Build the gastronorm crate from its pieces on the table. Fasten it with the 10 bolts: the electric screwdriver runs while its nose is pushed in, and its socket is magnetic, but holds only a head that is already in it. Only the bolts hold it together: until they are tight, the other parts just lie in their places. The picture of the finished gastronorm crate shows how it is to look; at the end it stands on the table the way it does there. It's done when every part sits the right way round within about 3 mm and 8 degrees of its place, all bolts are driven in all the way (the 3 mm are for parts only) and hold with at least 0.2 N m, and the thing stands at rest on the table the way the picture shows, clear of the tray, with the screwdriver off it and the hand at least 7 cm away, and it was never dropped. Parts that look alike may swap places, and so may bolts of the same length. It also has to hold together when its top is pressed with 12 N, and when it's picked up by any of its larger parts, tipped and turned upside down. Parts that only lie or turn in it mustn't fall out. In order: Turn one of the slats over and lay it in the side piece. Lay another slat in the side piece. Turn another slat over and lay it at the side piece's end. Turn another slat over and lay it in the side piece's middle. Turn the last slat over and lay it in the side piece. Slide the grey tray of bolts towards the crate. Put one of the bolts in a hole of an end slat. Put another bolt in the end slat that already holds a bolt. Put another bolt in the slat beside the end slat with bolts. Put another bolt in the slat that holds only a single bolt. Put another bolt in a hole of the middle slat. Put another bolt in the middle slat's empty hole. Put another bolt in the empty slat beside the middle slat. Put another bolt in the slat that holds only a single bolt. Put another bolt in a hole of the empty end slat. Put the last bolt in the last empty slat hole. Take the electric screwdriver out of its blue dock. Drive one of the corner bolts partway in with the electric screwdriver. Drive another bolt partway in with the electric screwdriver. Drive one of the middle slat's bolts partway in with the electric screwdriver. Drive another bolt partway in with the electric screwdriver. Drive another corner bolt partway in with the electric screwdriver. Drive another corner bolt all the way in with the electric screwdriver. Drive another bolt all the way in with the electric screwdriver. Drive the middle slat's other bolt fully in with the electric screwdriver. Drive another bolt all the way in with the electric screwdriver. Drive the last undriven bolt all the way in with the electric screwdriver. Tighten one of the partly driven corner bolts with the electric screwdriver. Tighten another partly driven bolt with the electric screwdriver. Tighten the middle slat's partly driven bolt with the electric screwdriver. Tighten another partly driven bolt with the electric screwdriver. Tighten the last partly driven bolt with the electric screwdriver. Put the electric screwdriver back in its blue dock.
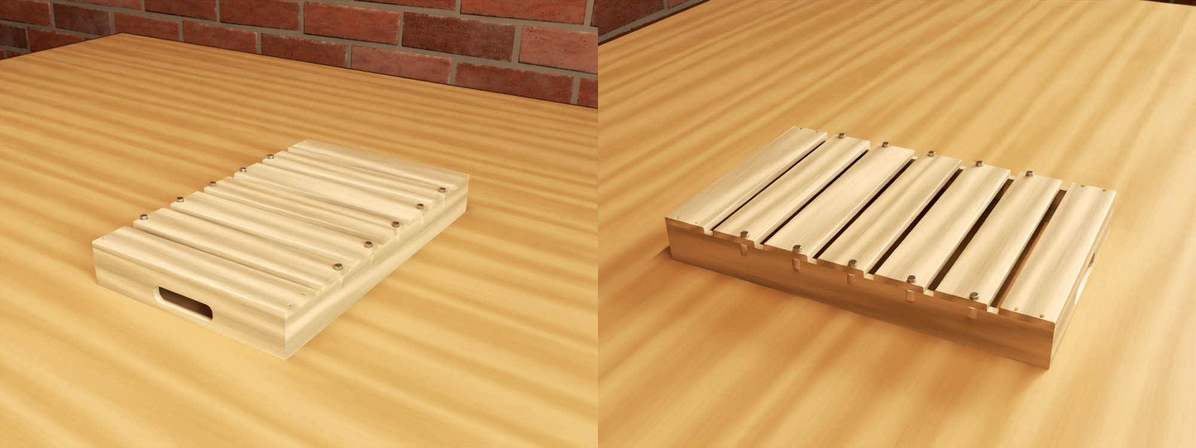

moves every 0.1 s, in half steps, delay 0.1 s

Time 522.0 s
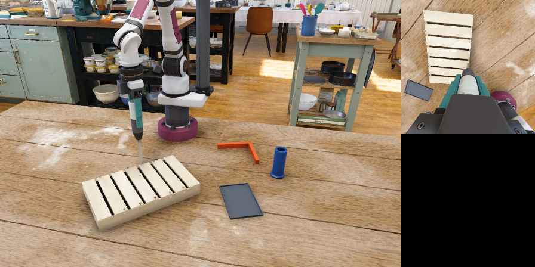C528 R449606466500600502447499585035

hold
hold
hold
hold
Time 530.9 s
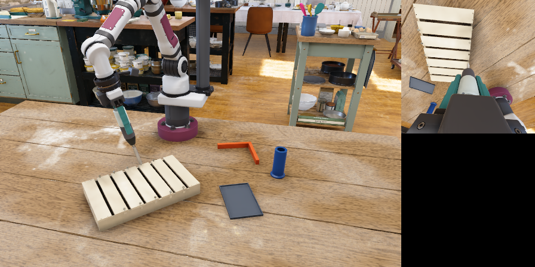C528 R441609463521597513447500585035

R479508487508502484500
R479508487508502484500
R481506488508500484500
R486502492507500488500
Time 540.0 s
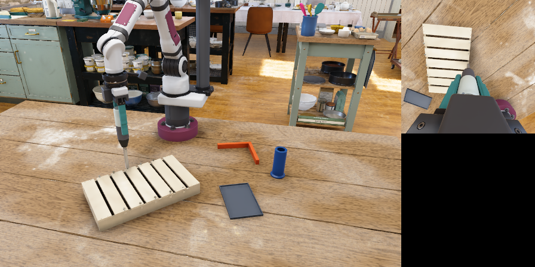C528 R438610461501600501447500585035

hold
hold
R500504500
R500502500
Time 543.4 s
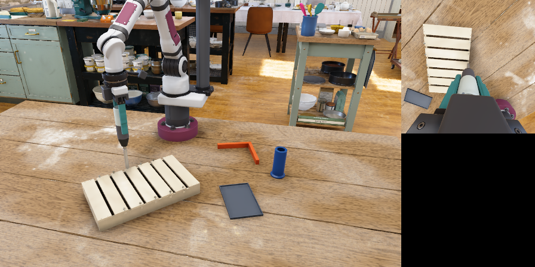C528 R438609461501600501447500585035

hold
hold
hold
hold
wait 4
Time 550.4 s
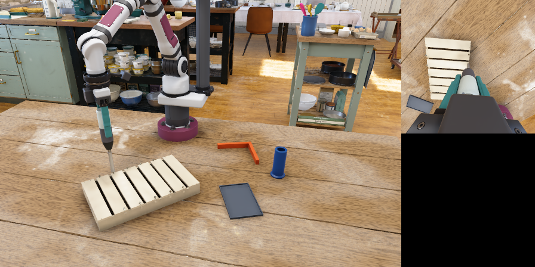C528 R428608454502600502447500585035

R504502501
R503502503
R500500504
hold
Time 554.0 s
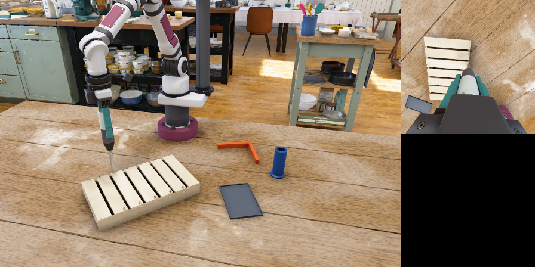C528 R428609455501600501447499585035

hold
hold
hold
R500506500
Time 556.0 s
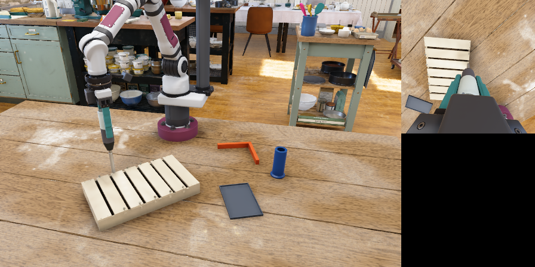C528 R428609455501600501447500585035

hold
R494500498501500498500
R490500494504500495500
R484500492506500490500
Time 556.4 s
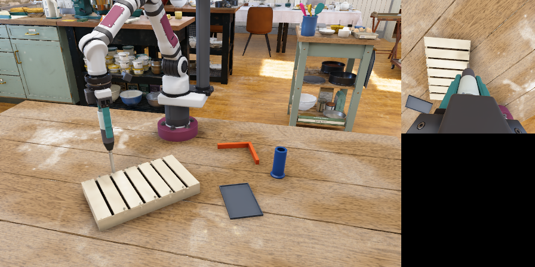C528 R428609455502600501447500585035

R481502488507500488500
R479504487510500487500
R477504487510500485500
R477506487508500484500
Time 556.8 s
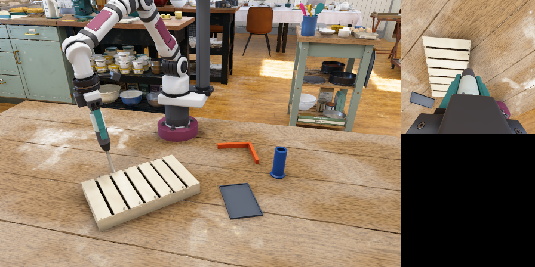C528 R425609453512599508447500585035

R476506484508500484500
R476508484508500484500
R476508484508500484500
R478508485506502485500
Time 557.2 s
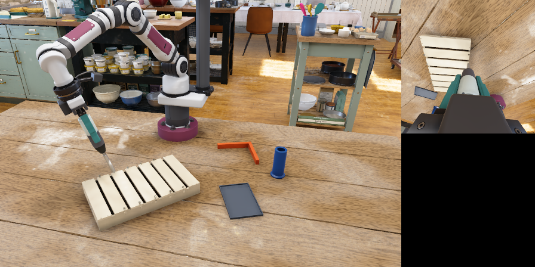C528 R420609450526595517447499585035

R478508485505502487500
R483504489506500490500
R487498490503500493500
R493490495
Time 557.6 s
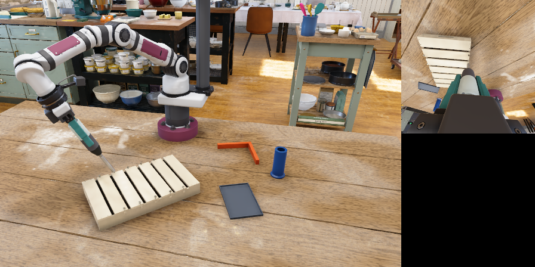C528 R416610448537590523447500585035

R502482501496500505500
R507476505489500517500
R509472504482500529500
R512476503479500537500
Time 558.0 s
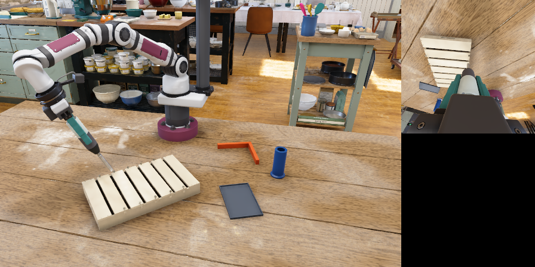C528 R416607448533592520447500585035

R513482505478500539500
R510490506480500533500
R510496506484500524500
R507502505492498514500
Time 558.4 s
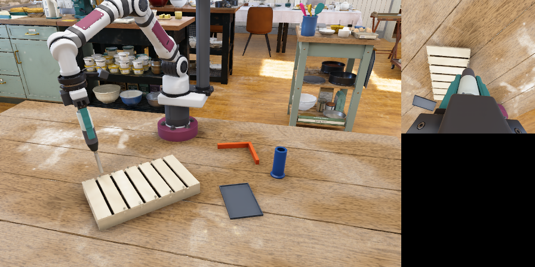C528 R418606449507600505448500585035

R503506503
R500506500
hold
hold
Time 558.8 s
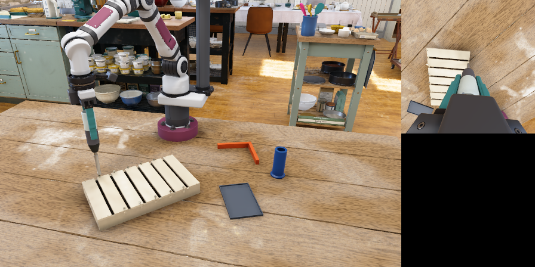C528 R419607449501600501447499585035

hold
hold
hold
hold
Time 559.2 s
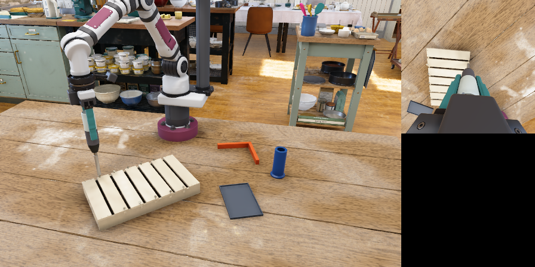C528 R419607449501600501447499585035

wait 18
R499500502
R499502502
R497504501
R498504499
R499502497
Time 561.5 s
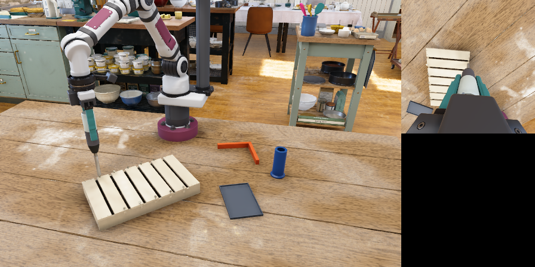C528 R419608449501600501447499585035

hold
R501500496
R503500499
R504500501
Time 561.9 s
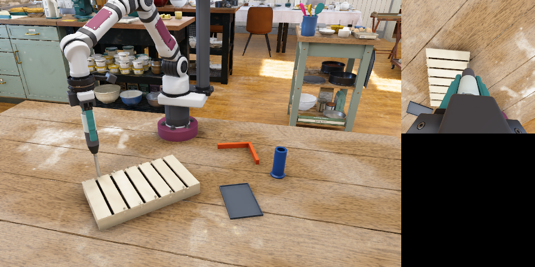C528 R418608449501600502447499585035

R505498504
R502498505
hold
R497500503
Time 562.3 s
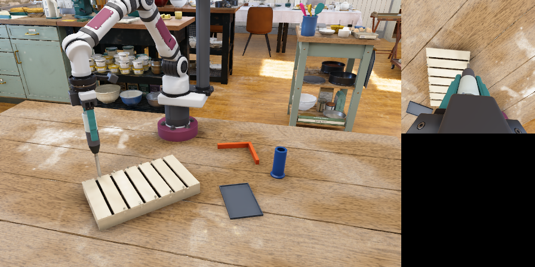C528 R419608449500600501447499585035

R495500502
R496500500
R497498497
R501498498
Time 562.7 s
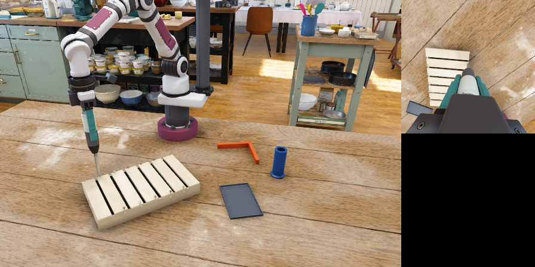C528 R418608450501600501447499585035

R504500500
hold
hold
hold
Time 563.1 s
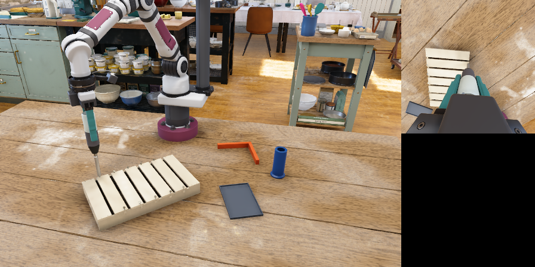C528 R419608449500600501447499585035

hold
hold
hold
hold
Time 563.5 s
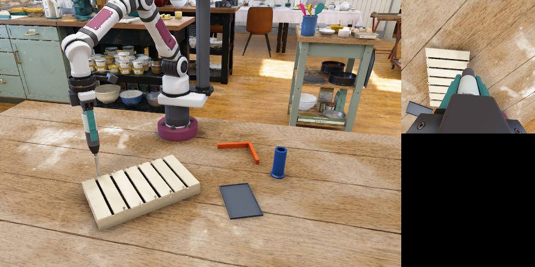C528 R419608449500600501447499585035

hold
hold
hold
hold
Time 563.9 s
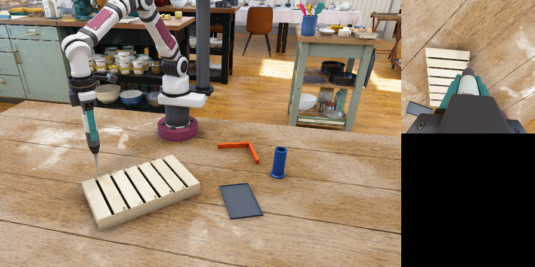C528 R419608450501600502447499585035

R501500498
hold
R502500501
R499500502
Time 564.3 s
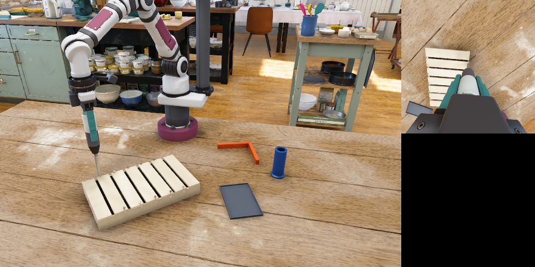C528 R419608449500600502447499585035

R499498504
R497498501
R497498501
R496498499
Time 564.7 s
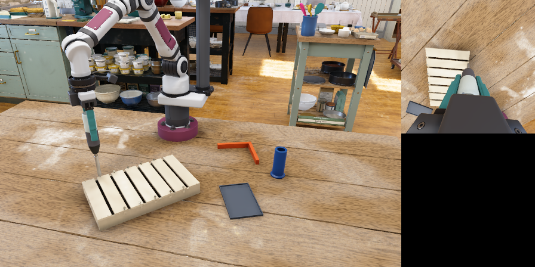C528 R419608450501600501447500585035

R499500497
hold
R500502500
R499504502
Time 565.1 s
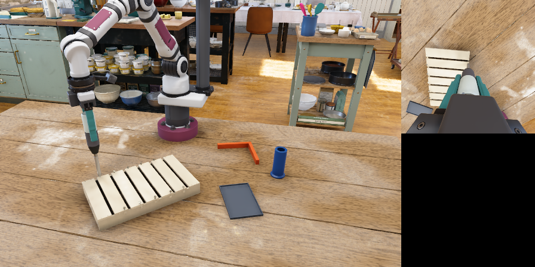C528 R419608449501600502447499585035

R499506502
R500508500
hold
R500506500
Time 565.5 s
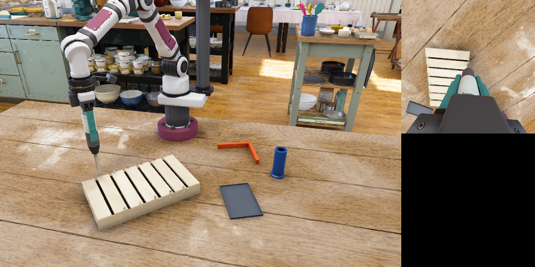C528 R419609450501600501447499585035

hold
hold
hold
hold
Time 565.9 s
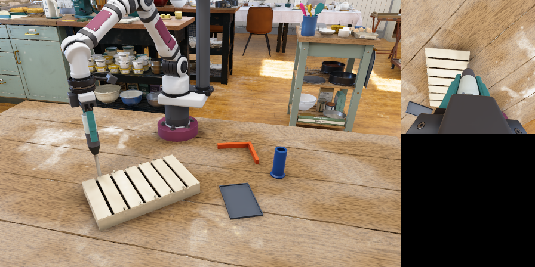C528 R419609450501600501447499585035

hold
hold
hold
R500502500
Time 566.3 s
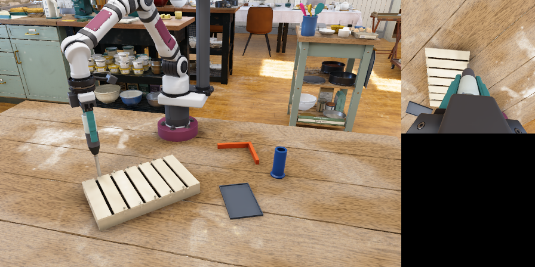C528 R419609450501600501447499585035

R502498501
R502496501
hold
hold
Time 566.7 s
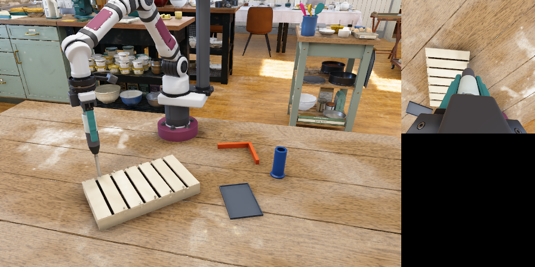C528 R419609450501600501447499585035

hold
hold
hold
hold
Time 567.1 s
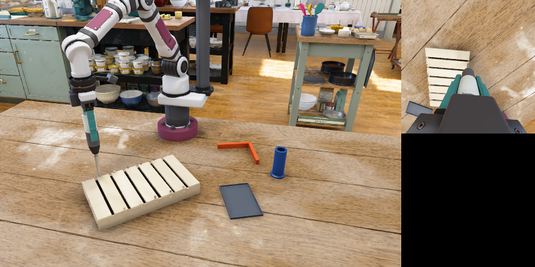C528 R419609450501600501447499585035

hold
R500500500
R498502499
R499506502
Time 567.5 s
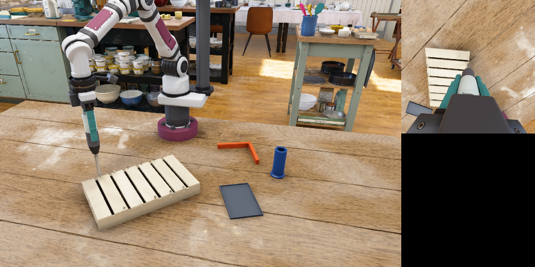C528 R419609450501600501447499585035

R499510502
hold
hold
hold
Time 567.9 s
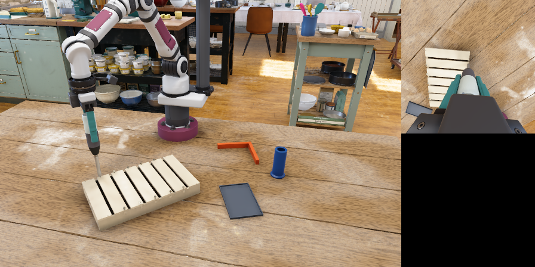C528 R419609450501600501447499585035

R500504500
R500506500
hold
hold
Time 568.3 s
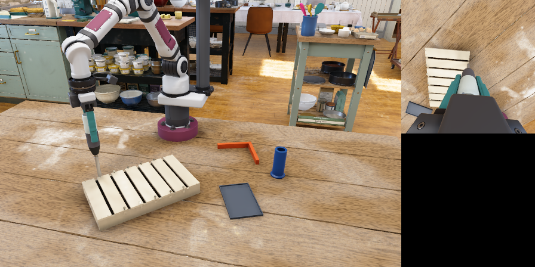C528 R419609450501600501447499585035

R500504500
hold
hold
R500500500
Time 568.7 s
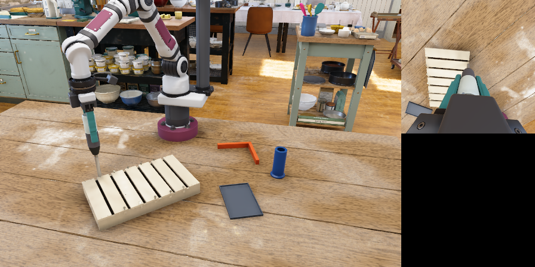C528 R419609450501600501447499585035

R500494500
hold
hold
hold
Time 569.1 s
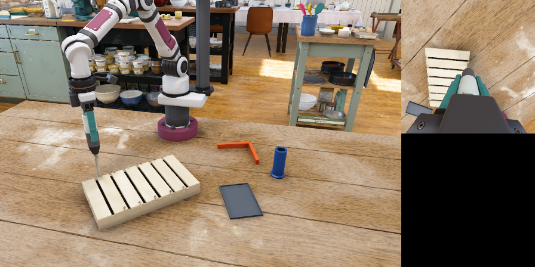C528 R419609450501600501447499585035

hold
hold
hold
hold
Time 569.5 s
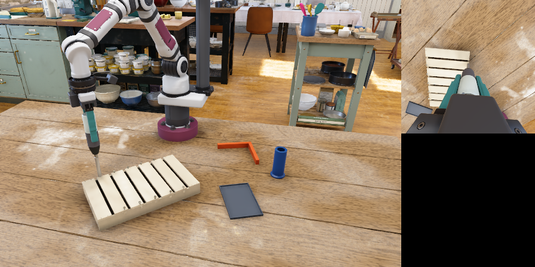C528 R419609450501600501447499585035

hold
hold
R497500501
hold
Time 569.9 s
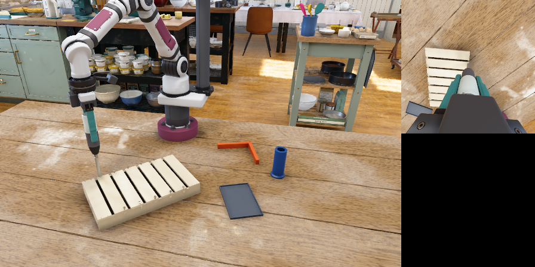C528 R419609450501600501447499585035

hold
R500502500
hold
hold
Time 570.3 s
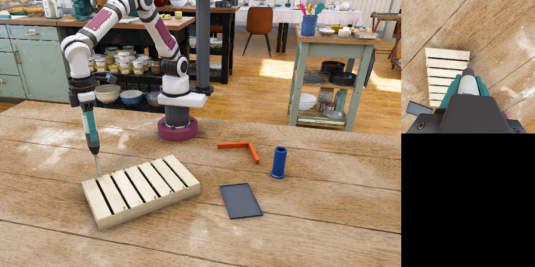C528 R419609450501600501447500585035

hold
hold
hold
hold
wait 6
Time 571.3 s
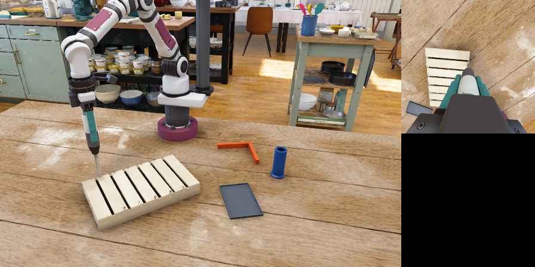C528 R419609450501600501447499585035

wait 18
R500500500
hold
R502498501499500502500
R508498501500500506500
R515498500500500511500
